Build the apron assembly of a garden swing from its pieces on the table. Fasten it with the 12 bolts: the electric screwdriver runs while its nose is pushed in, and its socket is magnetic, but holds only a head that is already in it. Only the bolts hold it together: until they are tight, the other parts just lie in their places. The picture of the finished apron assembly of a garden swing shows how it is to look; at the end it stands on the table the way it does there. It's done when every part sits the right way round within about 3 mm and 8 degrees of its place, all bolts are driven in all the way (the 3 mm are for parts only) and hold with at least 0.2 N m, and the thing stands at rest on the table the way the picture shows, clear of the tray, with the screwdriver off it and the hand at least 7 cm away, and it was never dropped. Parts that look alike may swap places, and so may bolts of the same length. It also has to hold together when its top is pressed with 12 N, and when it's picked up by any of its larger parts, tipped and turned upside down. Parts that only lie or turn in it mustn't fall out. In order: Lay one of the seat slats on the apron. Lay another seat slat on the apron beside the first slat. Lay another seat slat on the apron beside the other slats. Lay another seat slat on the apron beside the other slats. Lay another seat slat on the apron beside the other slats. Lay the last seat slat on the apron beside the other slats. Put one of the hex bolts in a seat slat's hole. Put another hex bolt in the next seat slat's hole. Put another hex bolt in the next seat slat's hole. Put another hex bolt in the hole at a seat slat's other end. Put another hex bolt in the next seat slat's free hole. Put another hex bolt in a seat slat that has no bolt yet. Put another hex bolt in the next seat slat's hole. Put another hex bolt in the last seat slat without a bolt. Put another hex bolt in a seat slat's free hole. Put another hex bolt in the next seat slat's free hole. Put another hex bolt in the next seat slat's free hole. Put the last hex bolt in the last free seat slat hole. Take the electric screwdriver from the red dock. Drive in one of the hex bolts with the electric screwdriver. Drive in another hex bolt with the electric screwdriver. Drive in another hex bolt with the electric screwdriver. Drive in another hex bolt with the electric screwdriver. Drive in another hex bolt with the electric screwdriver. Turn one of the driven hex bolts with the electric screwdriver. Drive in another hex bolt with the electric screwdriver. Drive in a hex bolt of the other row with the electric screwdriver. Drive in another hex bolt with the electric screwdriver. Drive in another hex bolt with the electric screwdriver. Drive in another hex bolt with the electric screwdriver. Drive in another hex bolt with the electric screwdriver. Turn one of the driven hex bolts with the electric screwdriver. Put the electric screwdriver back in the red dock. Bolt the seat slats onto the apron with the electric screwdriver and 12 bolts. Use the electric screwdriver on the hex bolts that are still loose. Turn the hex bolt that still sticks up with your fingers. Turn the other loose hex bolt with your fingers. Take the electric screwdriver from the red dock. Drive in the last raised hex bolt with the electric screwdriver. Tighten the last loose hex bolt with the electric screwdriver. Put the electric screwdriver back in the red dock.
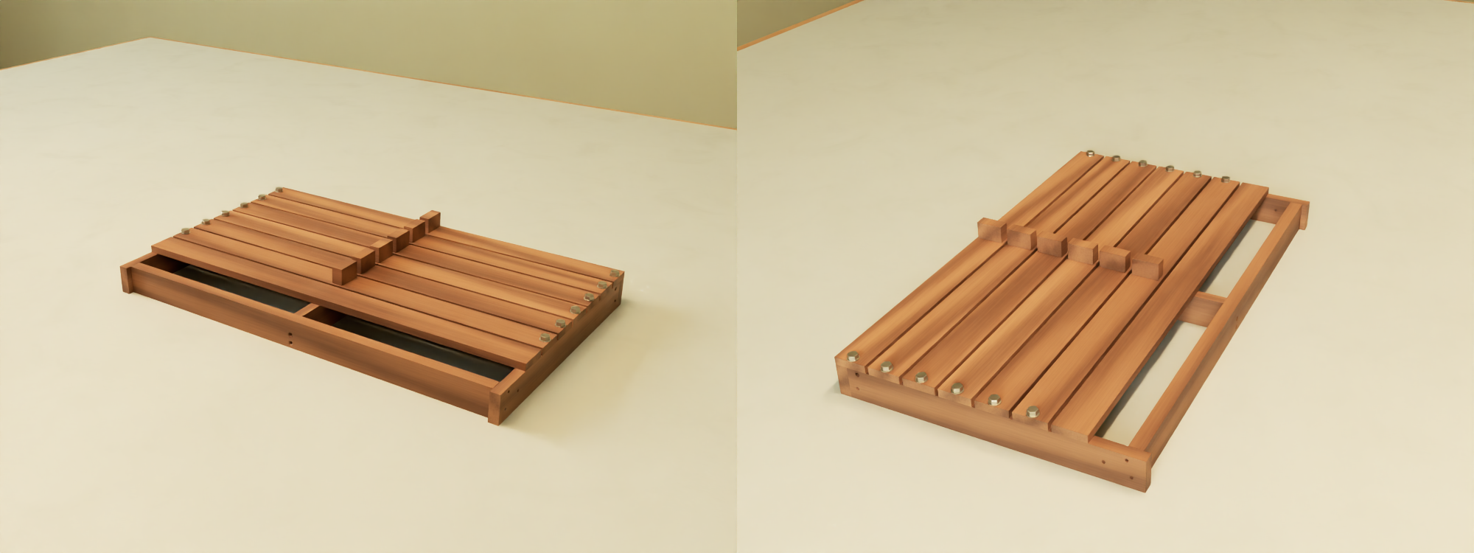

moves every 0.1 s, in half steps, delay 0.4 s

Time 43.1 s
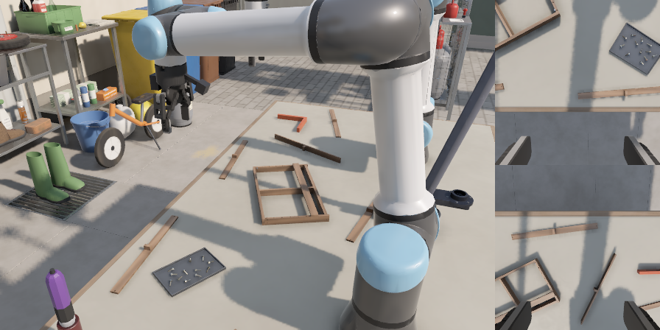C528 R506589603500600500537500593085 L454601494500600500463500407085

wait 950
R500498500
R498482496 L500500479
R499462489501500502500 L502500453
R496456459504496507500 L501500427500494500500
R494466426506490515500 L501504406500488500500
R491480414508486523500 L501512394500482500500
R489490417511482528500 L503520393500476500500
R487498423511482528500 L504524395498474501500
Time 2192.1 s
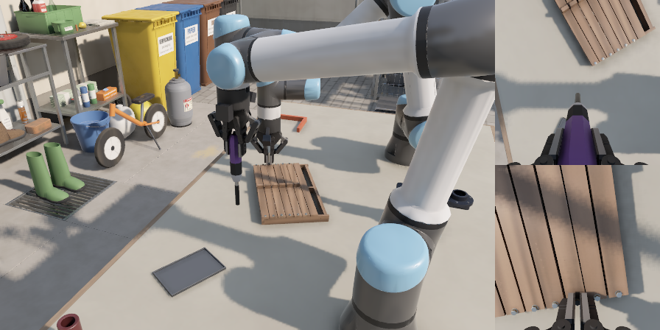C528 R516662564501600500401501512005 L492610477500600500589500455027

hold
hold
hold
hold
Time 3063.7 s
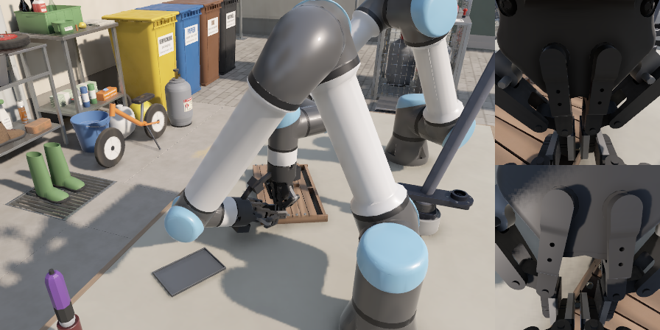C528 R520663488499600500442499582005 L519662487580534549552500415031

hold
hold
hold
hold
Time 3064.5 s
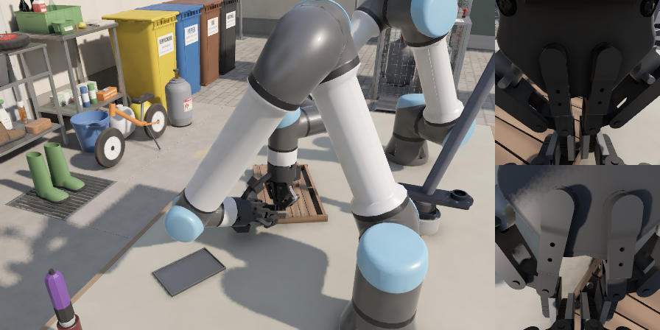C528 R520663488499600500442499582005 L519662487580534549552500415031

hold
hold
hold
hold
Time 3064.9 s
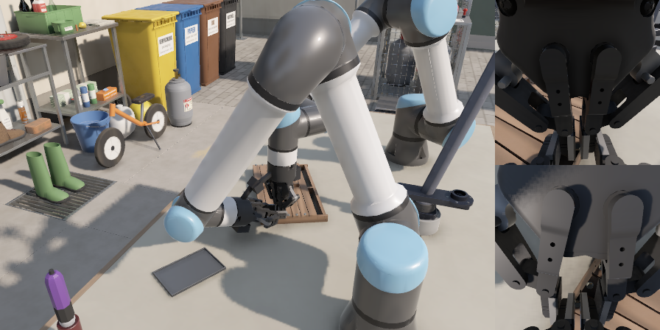C528 R520663488499600500442499582005 L519662487580534549552500415031

hold
hold
hold
hold
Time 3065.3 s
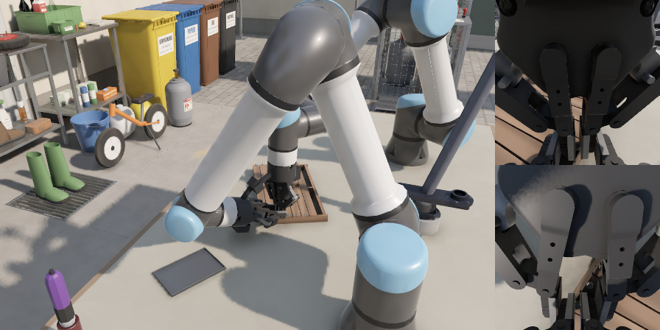C528 R520663488499600500442499582005 L519662487580534549552500415031

hold
hold
hold
hold
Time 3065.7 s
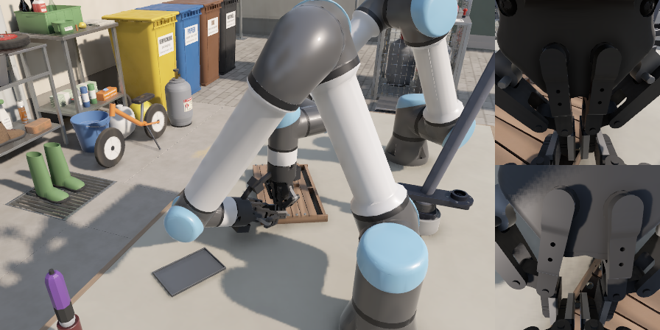C528 R520663488499600500442499582005 L519662487580534549552500415031

hold
hold
hold
hold
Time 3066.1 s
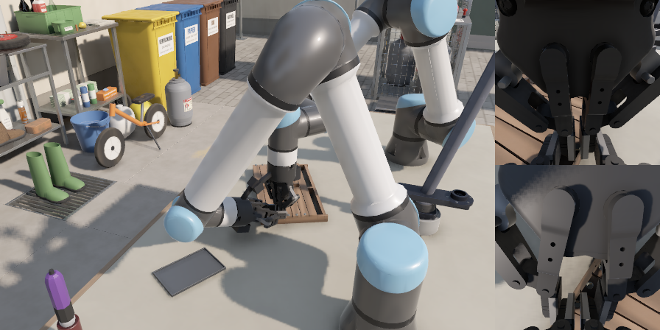C528 R520663488499600500442499581005 L519662487580534549552500415031

hold
hold
hold
hold
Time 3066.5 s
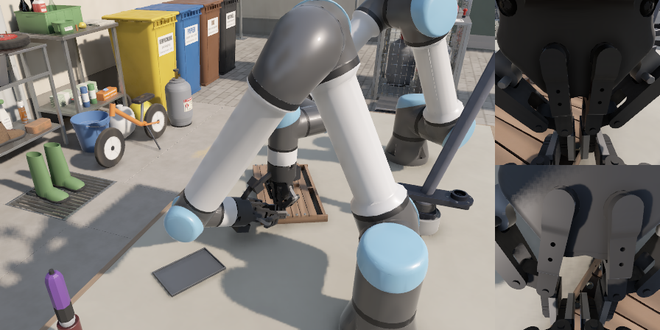C528 R520663488499600500442499581005 L519662487580534549552500415031

hold
hold
hold
hold
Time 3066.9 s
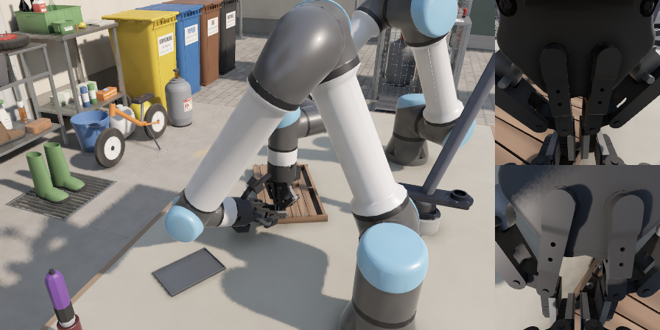C528 R520663488499600500442499581005 L519662487580534549552500415031

hold
hold
hold
hold
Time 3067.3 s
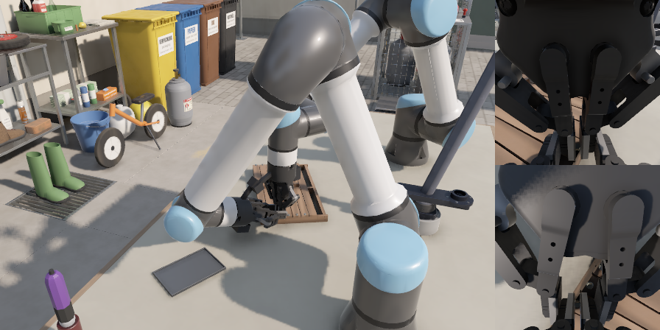C528 R520663488499600500442499581005 L519662487580534549552500415031

hold
L498500501500502500523
hold
hold
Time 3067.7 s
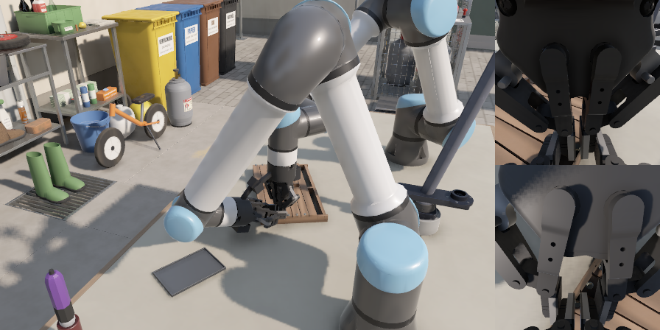C528 R520663488499600500442499581005 L519662487580534549552500415031

hold
hold
hold
hold
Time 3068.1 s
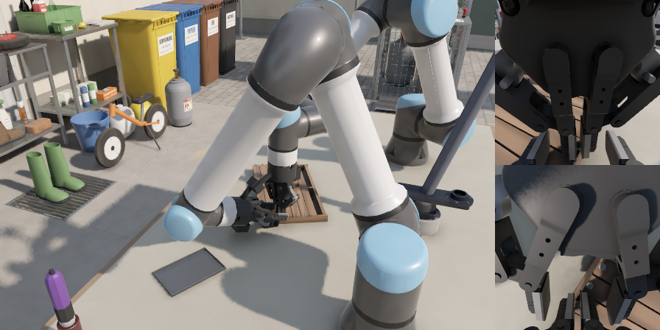C528 R520663488499600500441499581005 L519662488581534549551500414054

hold
hold
hold
hold
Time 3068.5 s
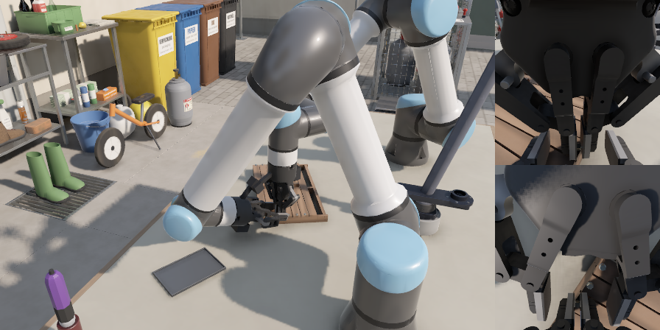C528 R520663488499600500441499581005 L519662488581534548551500414054

hold
hold
hold
hold
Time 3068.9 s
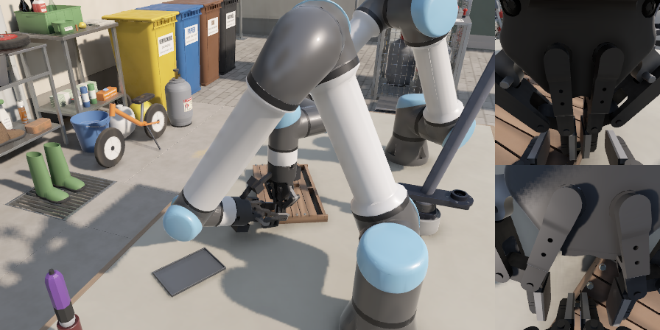C528 R520663488499600501441499581005 L519662488581534548551500414054

L500500500500502500500
R504538503 L500500500500508500500
L500500500500512500500
L501500502500516500500
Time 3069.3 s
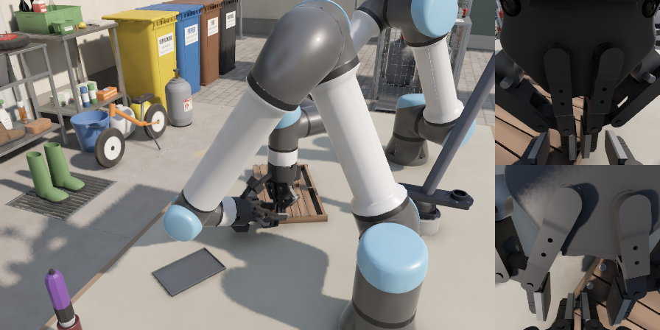C528 R520663488499600501441499581005 L519662488581534548551500414054

L501500502500516500500
L501500502500516500500
L501498502500514500500
hold
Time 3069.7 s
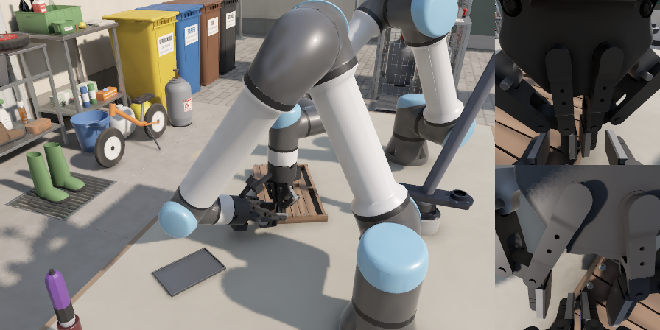C528 R520663488498600501441499581005 L519662487584534542544500410054

hold
L504500503
hold
hold
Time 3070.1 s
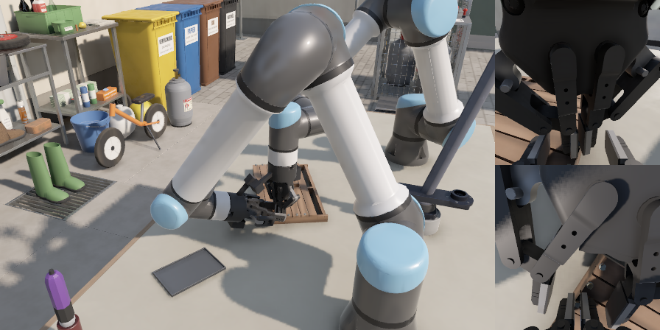C528 R520663488498600501442498581005 L519662488588534534536500407054

hold
hold
hold
hold
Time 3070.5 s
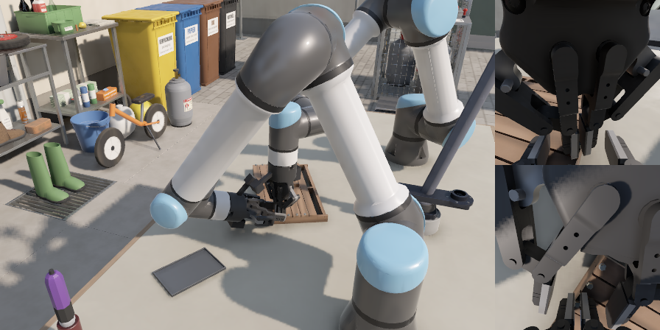C528 R520663488498600501442498581005 L519662488588534534536500407054

hold
R504536503499500498500
R504534503499504498500
R504534503499506498500
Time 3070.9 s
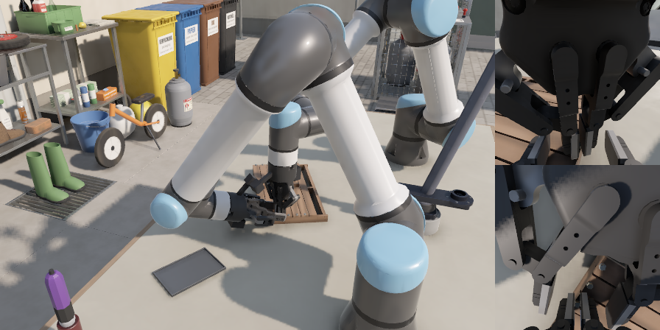C528 R520663488498600501442498581005 L519662488588534534536500407054

R504534503498506496500
R504534503498506496500
R504534503499508498500
R504534503499508498500
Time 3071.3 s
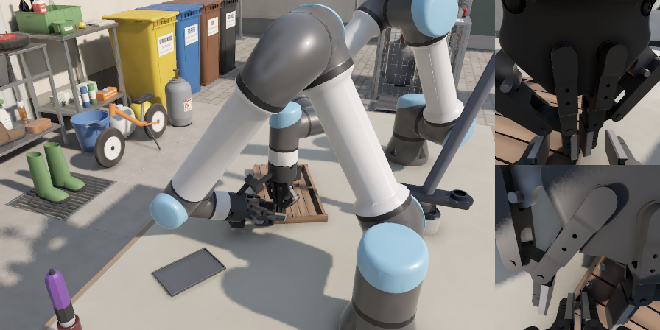C528 R520663488498600501443498582005 L519662488588534534536500407055

R504534503499508498500
R504534503499508498500
R504534503499508498500
R504534503498508496500
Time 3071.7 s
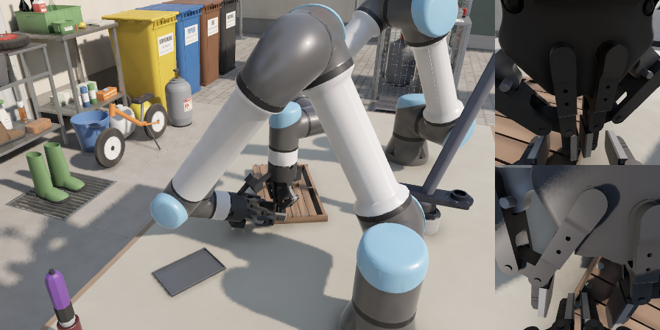C528 R520663488498600501447498585005 L519662488588534534536500407054

R504534503498508496500
R504534503499506498500
R504536503499506498500
R504534503499508498500
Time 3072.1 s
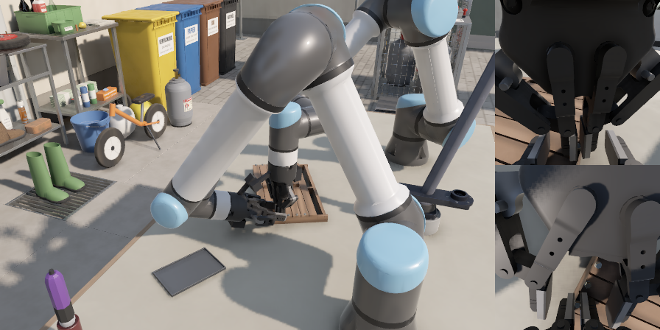C528 R520663488498600500451499587005 L519662488588534534536500407054

R504534503499508498500
hold
hold
hold
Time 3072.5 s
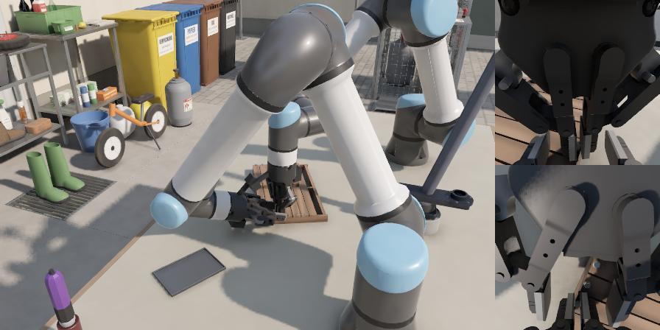C528 R520663488499600500455499589005 L519662488588534534536500407054

hold
hold
hold
hold
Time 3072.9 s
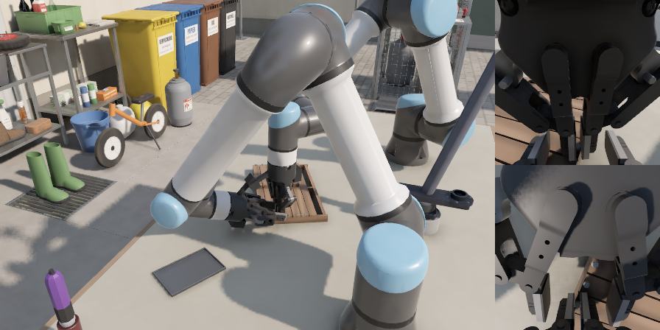C528 R520663488499600500457499590005 L519662488588534534536500407054

hold
hold
L500500500500506500500
L500500500500510500500
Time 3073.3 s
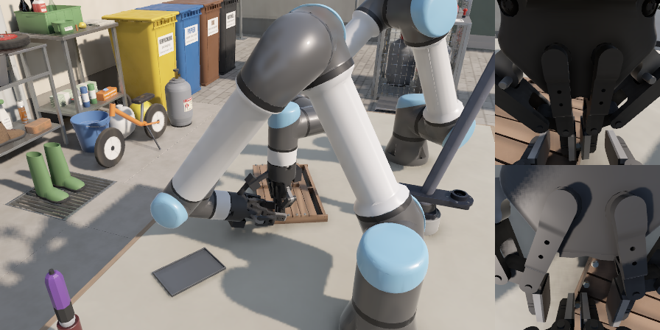C528 R520663488499600500457499590005 L519662488588534534536500407054

L500500500500512500500
L501500502500510500500
L503500501501506497500
hold
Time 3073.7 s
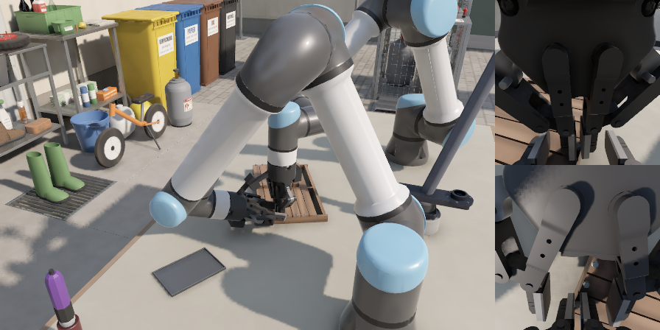C528 R520663488499600500457499590005 L519662488589534531533500405055

L501500502500502500500
hold
hold
hold
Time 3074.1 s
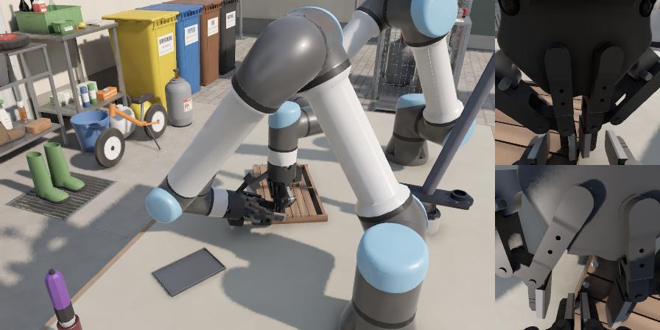C528 R520663488498600500458499591005 L519662488591533526528500404055

hold
hold
hold
hold
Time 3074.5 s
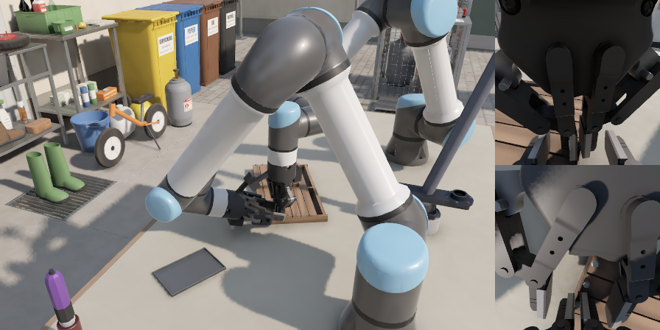C528 R520663488498600500458499591005 L519662488591534526527500404054

R505534502501502497500
R505534502501504497500
R505536502499506498500
R505536502499506498500
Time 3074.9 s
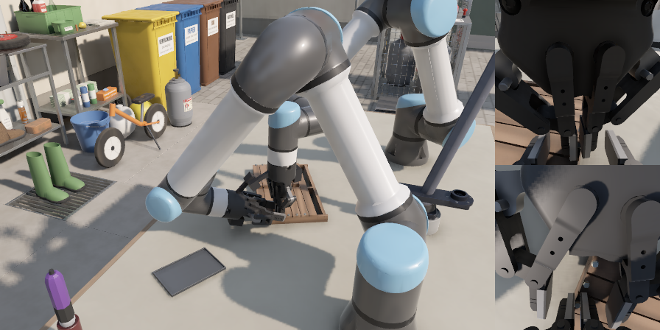C528 R520663488498600500458499591005 L519662488591534526527500404054

R505534502499506498500
R505534502499508498500
R505534502499508498500
R505534502499506498500
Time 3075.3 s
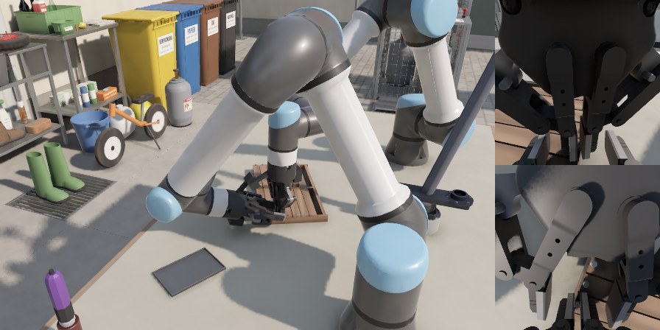C528 R520663488499600501461499592005 L519662488591534526527500404054

R505534502499506498500
R505534502499508498500
R505536502499508498500
R505536502499506498500
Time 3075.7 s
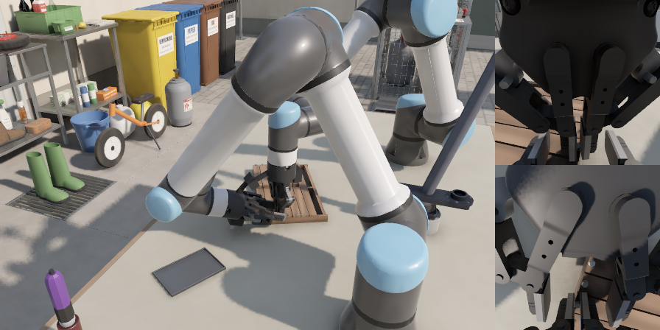C528 R520663488498600501465499594005 L519662488591534526527500404054

R505534502499506498500
R505534502499508498500
R505534502499508498500
R505536502499506498500
